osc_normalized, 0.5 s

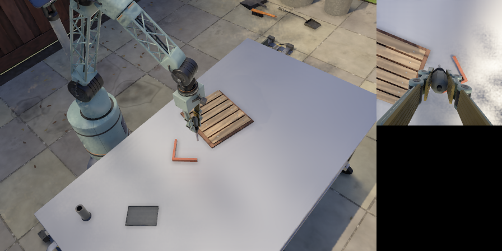R 516 -399 214, 3 -1 -100, -83 -56 -1, 30. Base. Camera 367 -1346 1404, 8 62 -78, 96 -25 -10

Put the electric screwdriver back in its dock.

[-0.677, -0.202, 0.049, 0.000, 0.000, 0.000, 0.83, 0.000, 0.000, 0.000]
